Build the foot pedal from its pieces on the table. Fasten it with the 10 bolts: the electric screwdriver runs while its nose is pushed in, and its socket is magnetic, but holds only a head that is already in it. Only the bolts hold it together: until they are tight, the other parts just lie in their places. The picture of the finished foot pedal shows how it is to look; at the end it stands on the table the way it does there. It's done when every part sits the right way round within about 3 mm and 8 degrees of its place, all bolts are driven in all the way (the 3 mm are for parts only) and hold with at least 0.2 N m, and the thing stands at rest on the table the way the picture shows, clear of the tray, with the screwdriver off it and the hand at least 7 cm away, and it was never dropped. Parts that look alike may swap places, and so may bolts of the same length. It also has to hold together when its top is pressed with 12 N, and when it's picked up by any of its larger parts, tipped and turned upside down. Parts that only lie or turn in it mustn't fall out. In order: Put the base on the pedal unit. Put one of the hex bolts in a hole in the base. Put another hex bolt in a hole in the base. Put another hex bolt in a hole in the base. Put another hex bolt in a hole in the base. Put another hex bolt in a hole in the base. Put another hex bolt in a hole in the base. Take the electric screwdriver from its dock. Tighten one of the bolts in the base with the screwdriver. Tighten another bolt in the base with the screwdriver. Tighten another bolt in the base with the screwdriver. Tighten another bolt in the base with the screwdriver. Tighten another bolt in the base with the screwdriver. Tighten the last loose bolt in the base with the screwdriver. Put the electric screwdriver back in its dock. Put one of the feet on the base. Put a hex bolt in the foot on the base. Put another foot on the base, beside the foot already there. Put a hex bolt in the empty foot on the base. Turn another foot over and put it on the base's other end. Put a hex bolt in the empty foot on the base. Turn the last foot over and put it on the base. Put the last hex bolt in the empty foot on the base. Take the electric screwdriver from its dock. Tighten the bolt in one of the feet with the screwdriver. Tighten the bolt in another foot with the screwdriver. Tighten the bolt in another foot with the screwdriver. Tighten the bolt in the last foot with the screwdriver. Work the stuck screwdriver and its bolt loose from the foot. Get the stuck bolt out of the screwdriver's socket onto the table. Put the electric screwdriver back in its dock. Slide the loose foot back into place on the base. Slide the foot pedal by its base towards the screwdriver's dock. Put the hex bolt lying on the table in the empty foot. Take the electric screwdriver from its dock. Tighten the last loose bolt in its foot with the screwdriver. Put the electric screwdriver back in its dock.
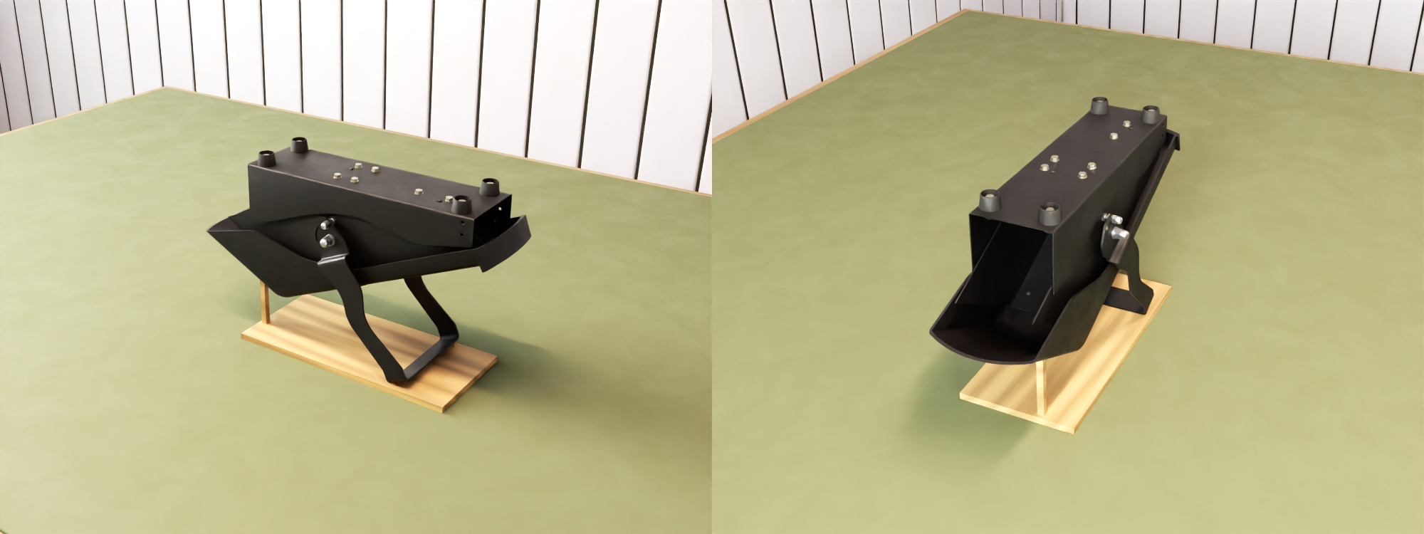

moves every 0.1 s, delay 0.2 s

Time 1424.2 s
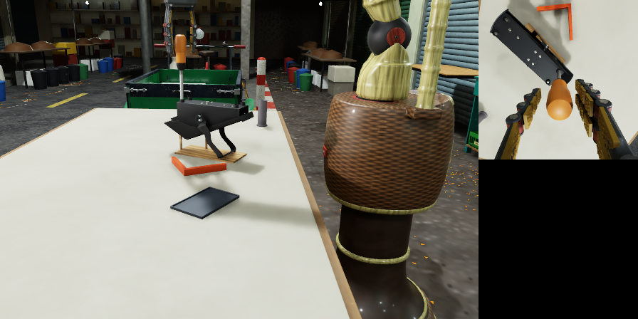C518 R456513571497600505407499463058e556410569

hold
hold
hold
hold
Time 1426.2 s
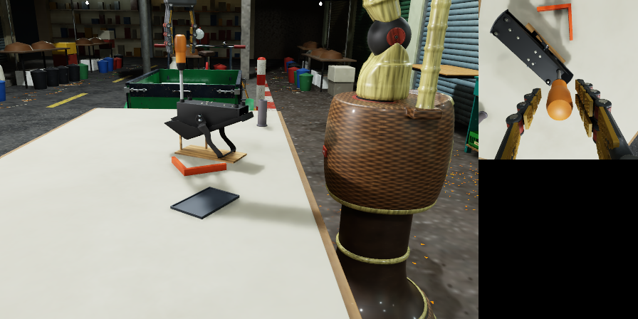C518 R456513571497600505407499463058e556411569

R500498501499524500500
R500499501499532500500
R500498500499537500500
R500498500498538500500
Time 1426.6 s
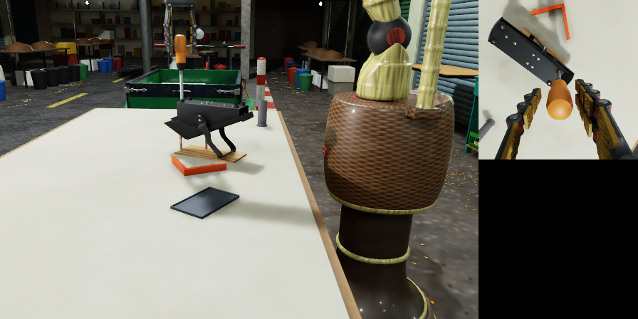C518 R456513571497600505402499479058e556411569

R500498500498534501500
R501498501499528501500
R502500501500518500500
R502503501500508500500
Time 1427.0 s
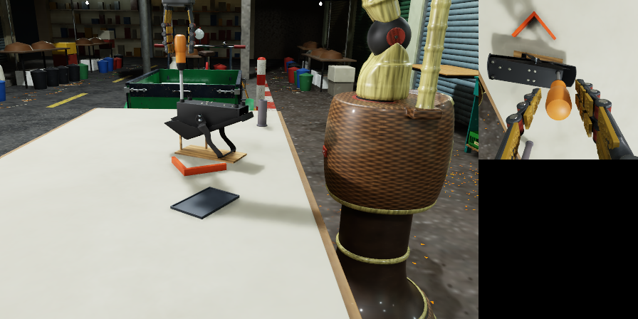C518 R455513570499600504404498529058e555411569

R501508501
R501510501
R501511501
R502512502
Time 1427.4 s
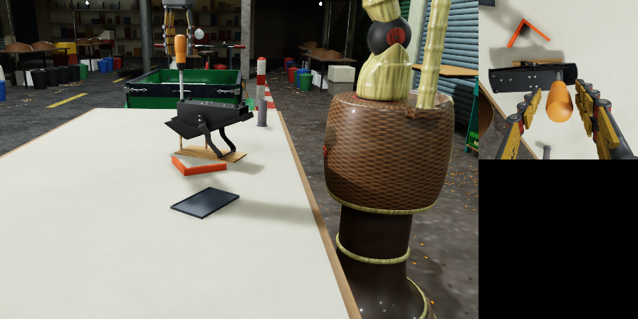C518 R455515569500600504410498544058e554412569

R502513502
R502514502
R501514501
R501514500
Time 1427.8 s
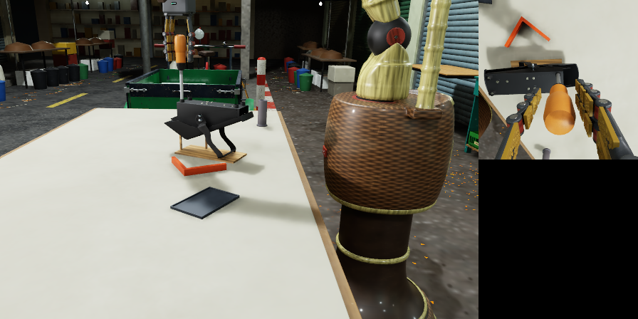C518 R455520570500600504410498544058e553413569

R501513500
R501513500
R501511501
R501509501
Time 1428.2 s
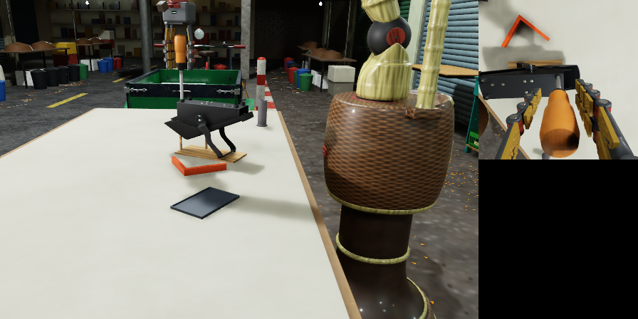C518 R455526569500600504410498544058e551415569

R501505501
hold
hold
hold
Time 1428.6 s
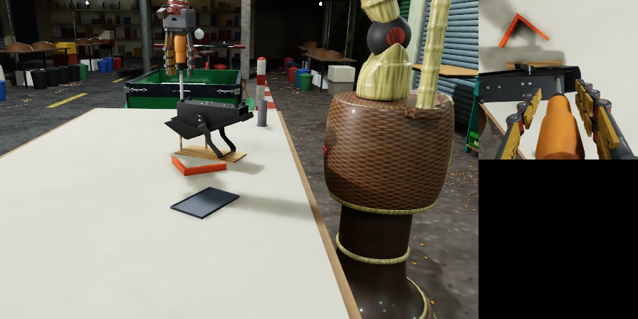C518 R455531569500600504410498544058e550416569

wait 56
R501499503
R502501504
R502502504
R502502502
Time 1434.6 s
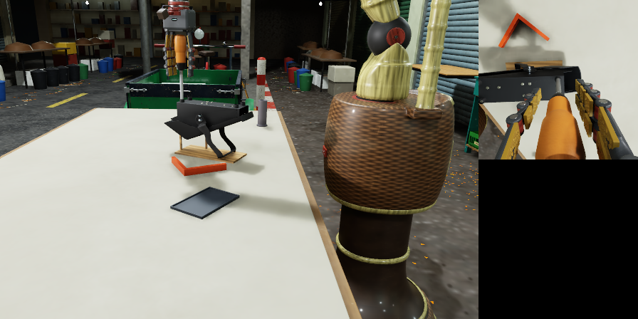C518 R455531570500600504410498544058e550416569

R501501501
hold
R501500501
hold
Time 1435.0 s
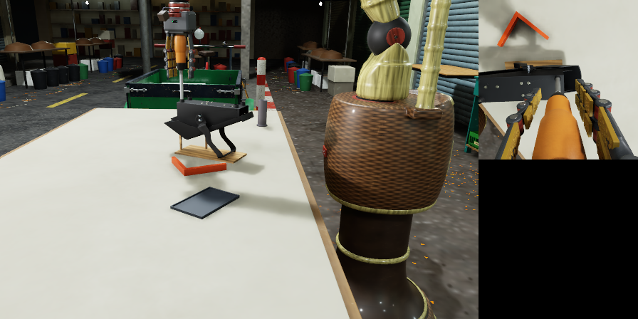C518 R455532570500600504410498544058e550416570

hold
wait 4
R501500501
hold
hold
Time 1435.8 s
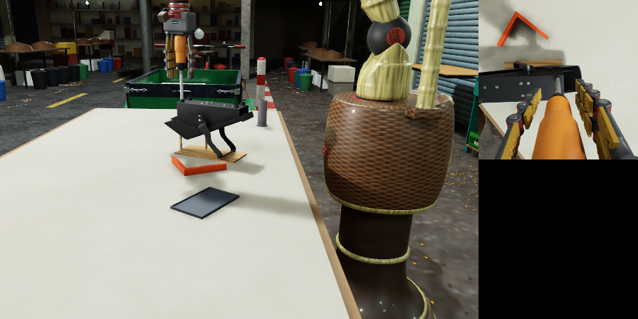C518 R455533570500600504410498544058e549417570

hold
hold
hold
hold
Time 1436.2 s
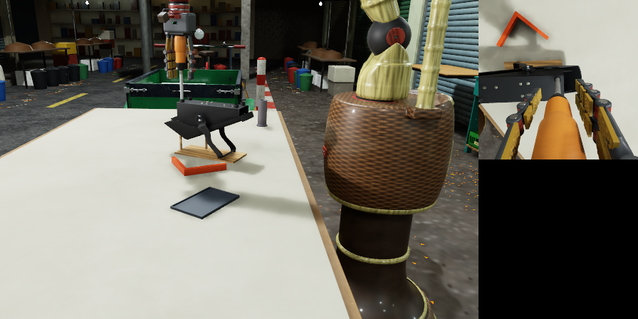C518 R455533570500600504410498544058e549417570

R502500501
hold
hold
hold
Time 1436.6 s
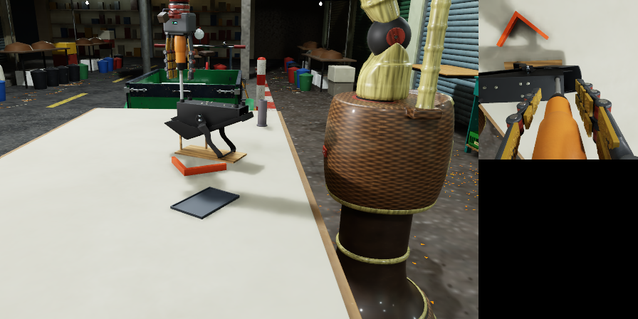C518 R455533570500600504410498544058e549417570

hold
hold
hold
hold
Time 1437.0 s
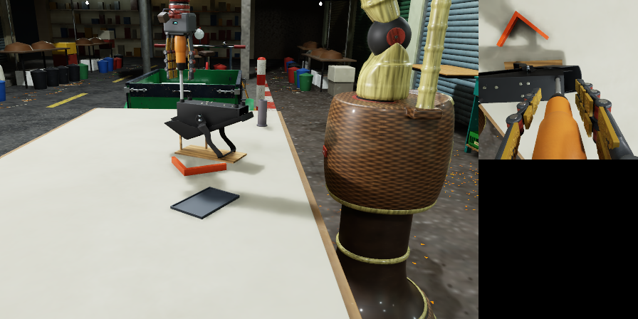C518 R455533570500600504410498544058e549417570

hold
hold
hold
hold
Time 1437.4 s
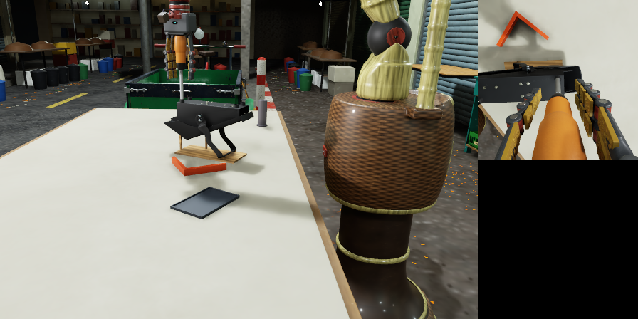C518 R455533570500600504410498543058e549417570

hold
hold
hold
hold
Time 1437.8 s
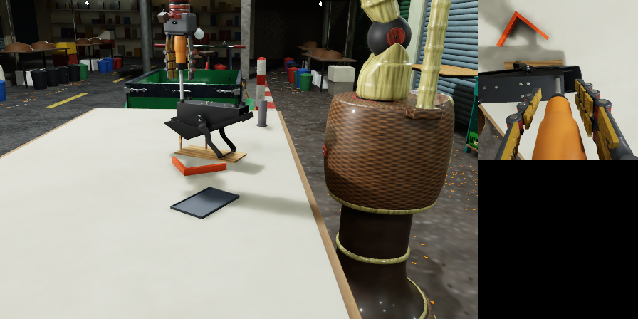C518 R455533570500600504410498544058e549417570

hold
hold
hold
hold
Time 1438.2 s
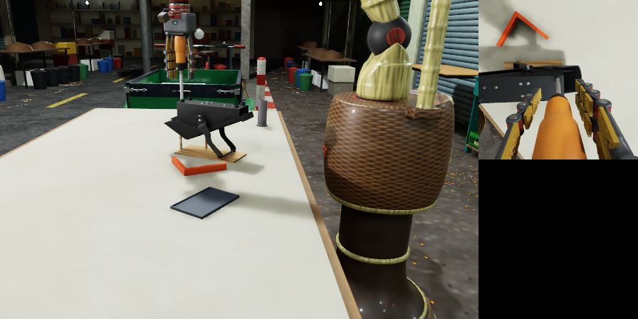C518 R455533570500600504410498544058e549417570

hold
hold
hold
hold
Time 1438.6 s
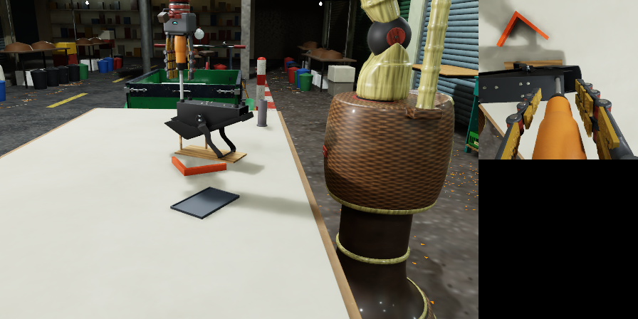C518 R455533570500600504410498544058e549417570

hold
hold
hold
hold
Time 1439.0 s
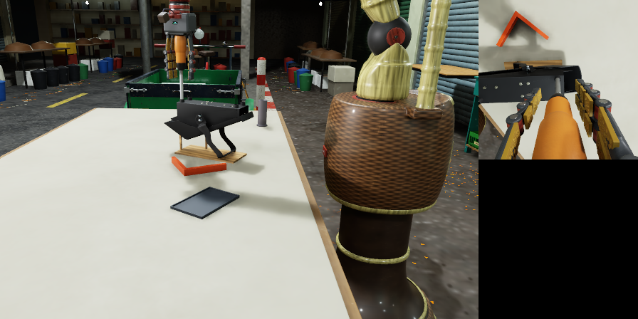C518 R455533570500600504410498544058e549417570

hold
hold
hold
hold
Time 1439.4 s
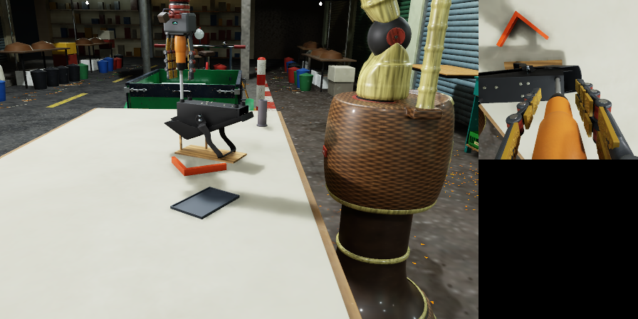C518 R455533570500600504410498544058e549417570

hold
hold
hold
hold
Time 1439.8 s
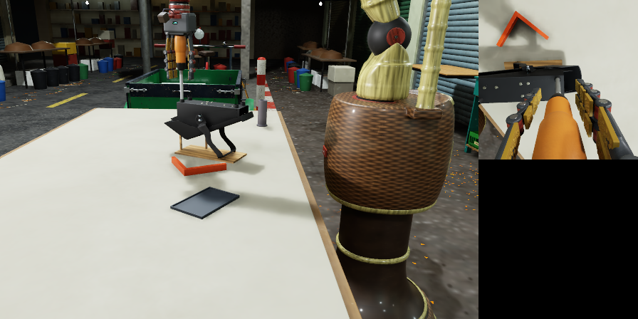C518 R455533570500600504410498544058e549417570

hold
hold
hold
hold
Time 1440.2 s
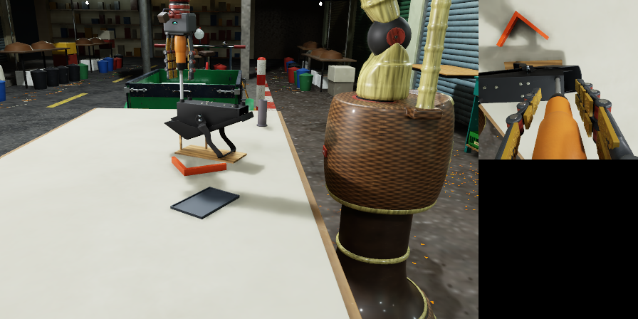C518 R455533570500600504410498544058e549417570

hold
hold
hold
hold
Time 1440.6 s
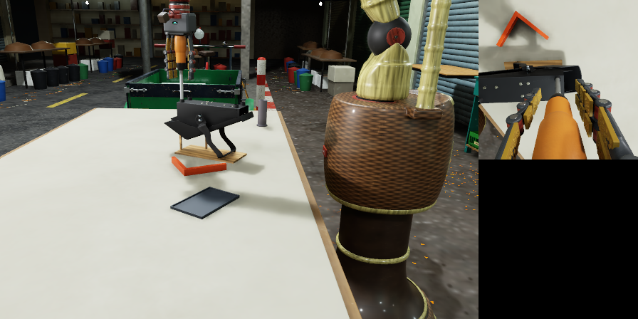C518 R455533570500600504410498544058e549417570

hold
hold
hold
hold
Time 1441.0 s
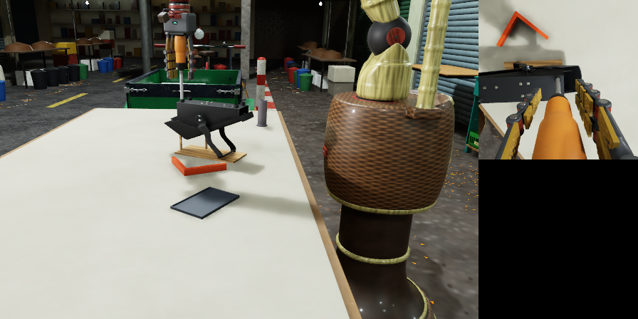C518 R455533570500600504410498544058e549417570

hold
hold
R501500501500500500460
R501500501500500500460
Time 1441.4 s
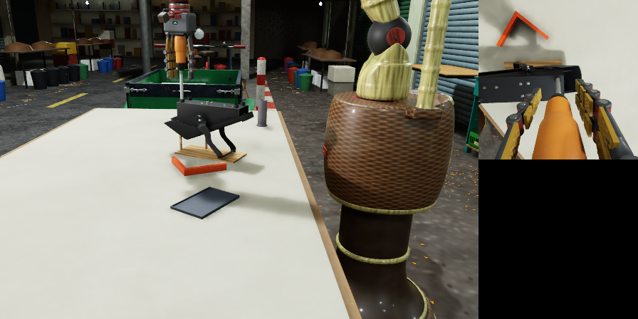C518 R455533570500600504410498544058e549417570

R502500501500500500460
hold
hold
R501500501500500500460
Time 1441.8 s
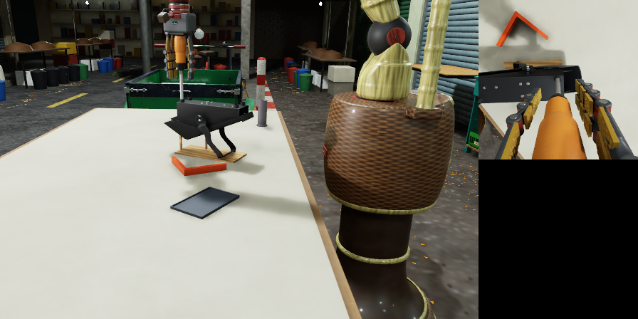C518 R455533570500600504410498543058e549417570

R501500501500500500468
hold
hold
hold
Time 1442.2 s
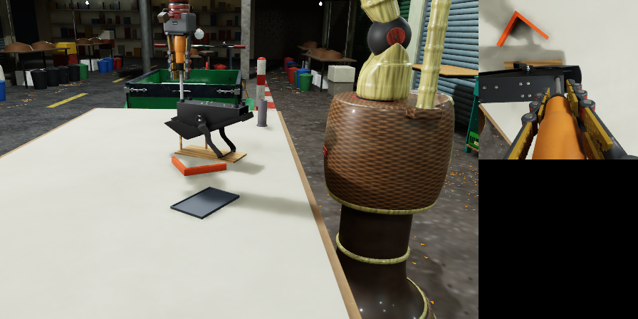C518 R455533570500600504410498543028e549417570

hold
hold
hold
hold
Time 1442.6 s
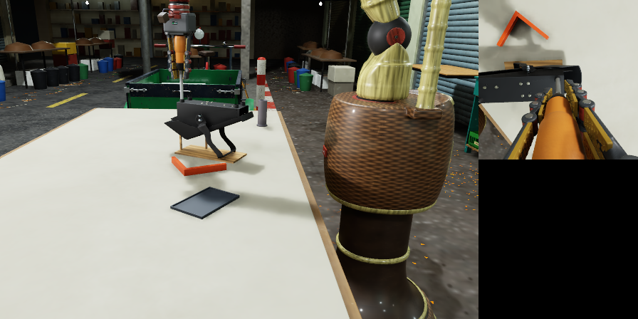C518 R455533570500600504410498543027e549417570

hold
hold
hold
hold
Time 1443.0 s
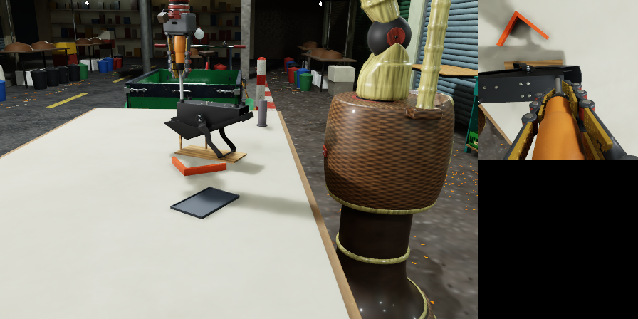C518 R455533570500600504410498543025e549417570

hold
hold
hold
hold
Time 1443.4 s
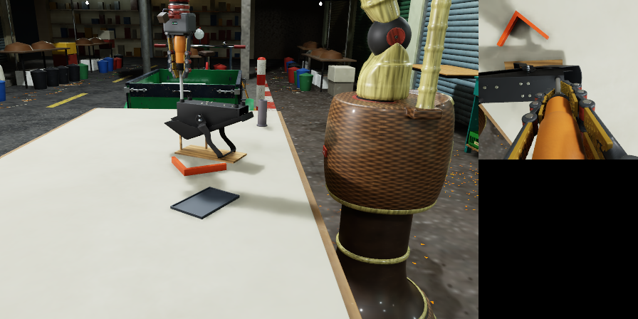C518 R455533570500600504410498543025e549417570

hold
hold
hold
hold
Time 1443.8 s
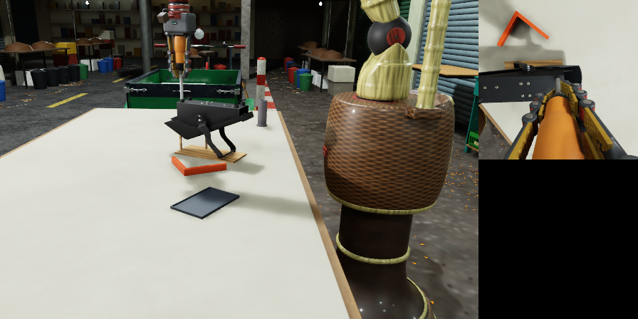C518 R455533570500600504410498543025e549417570

hold
R502501501
R502504501
R503506501
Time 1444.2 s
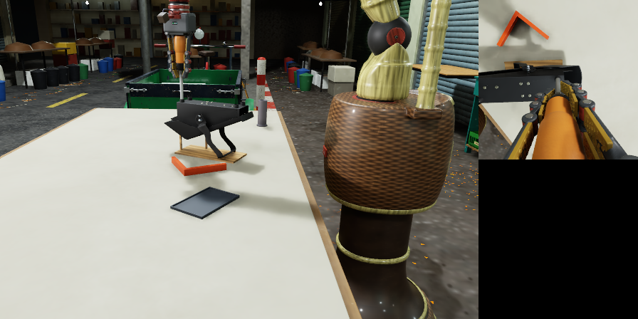C518 R455533570500600504410498543025e549417570

R503508501
R504509501
R504511501
R504512501
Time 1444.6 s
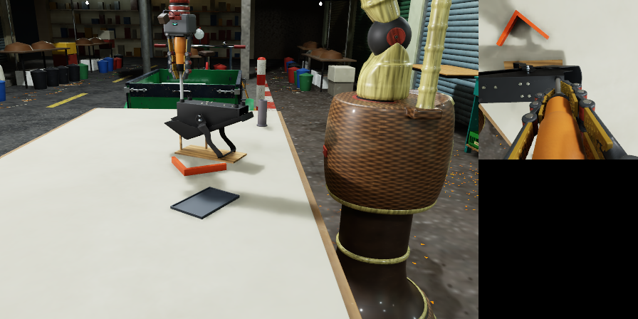C518 R455534570500600504409498542025e549417570

hold
hold
hold
hold
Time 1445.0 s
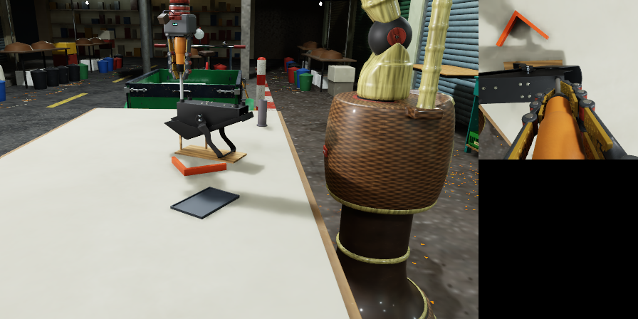C518 R455534570500600504410498544025e548417570

hold
hold
hold
hold
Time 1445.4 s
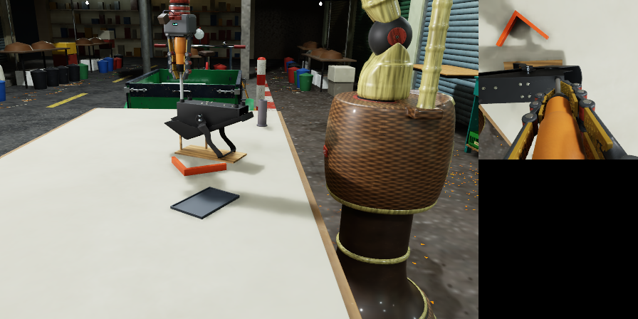C518 R455534570500600504410498544025e548418570

hold
hold
hold
hold
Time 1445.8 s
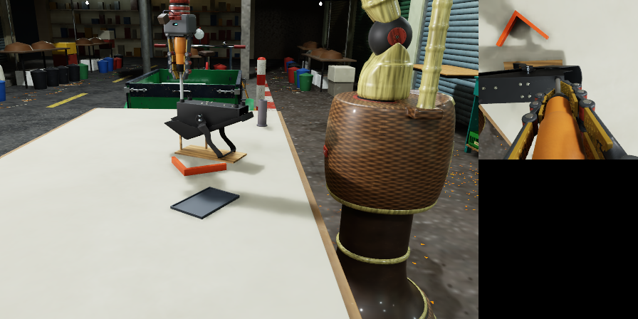C518 R455534570500600504410498544025e548418570

hold
hold
hold
hold
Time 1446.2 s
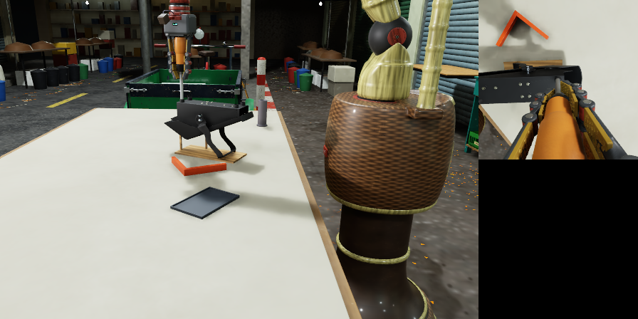C518 R455534570500600504410498544025e548418569

hold
hold
hold
hold
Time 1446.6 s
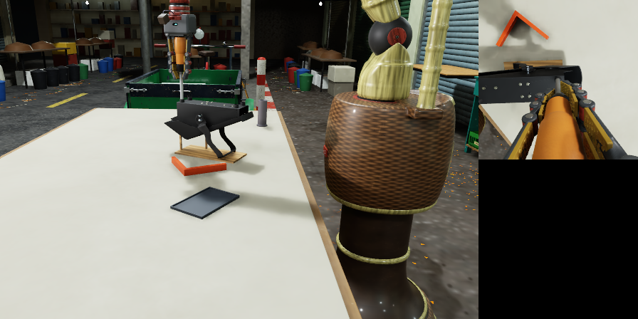C518 R455534570500600504410498544025e548418570

hold
hold
hold
hold
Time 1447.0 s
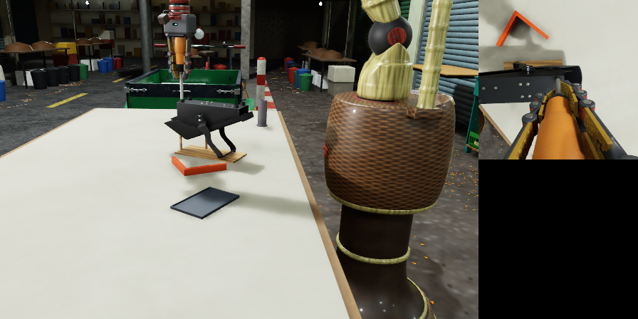C518 R455534570500600504410498543025e548418570

hold
hold
hold
hold
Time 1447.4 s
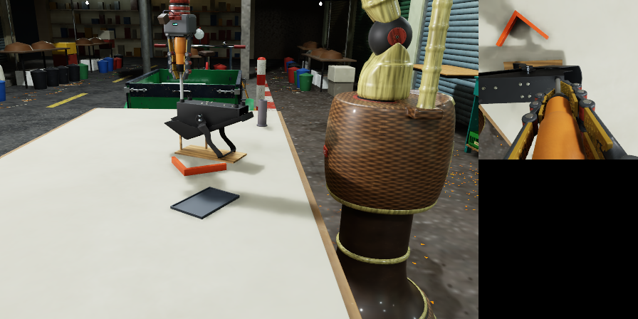C518 R455534570500600504410498544025e548418570

hold
hold
hold
hold
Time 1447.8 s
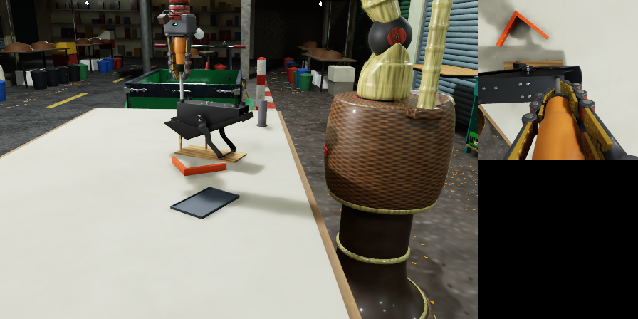C518 R455534570500600504410498543025e548418570

hold
hold
hold
hold
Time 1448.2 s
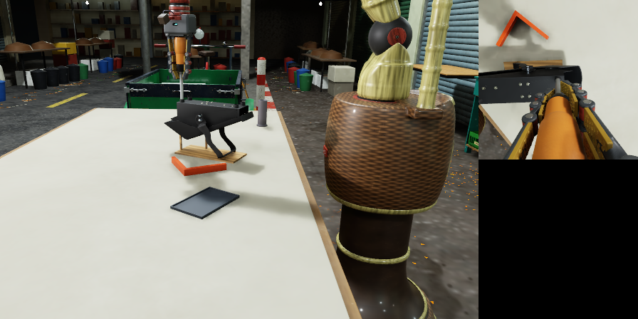C518 R455534570500600504410498544025e548418570

hold
hold
R504512501499500500500
hold
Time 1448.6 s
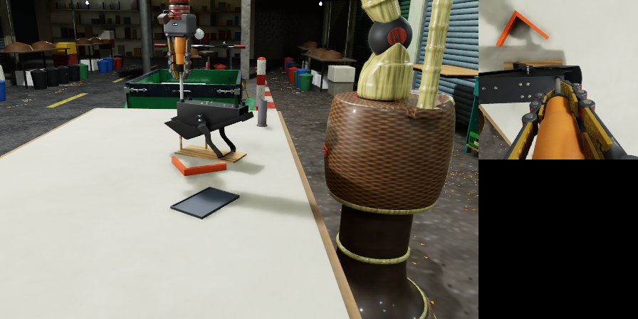C518 R455534570500600504410498544025e548418569

hold
hold
hold
hold
